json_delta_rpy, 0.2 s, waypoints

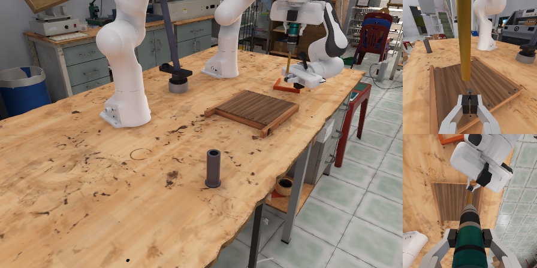R 505 126 328, 0 0 -100, 100 0 0, 35. L 509 137 124, -49 -86 -9, -87 50 0, 2. Camera 935 -1072 560, -51 70 -50, 80 59 0

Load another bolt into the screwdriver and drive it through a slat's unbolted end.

{"right": {"position": {"x": -0.1, "y": -0.2, "z": 0.9}, "grip": 0.00}, "left": {"position": {"x": -1.6, "y": -2.9, "z": 3.5}, "rotation": {"roll": 0.0, "pitch": 0.0, "yaw": -0.1}, "grip": 0.04}}
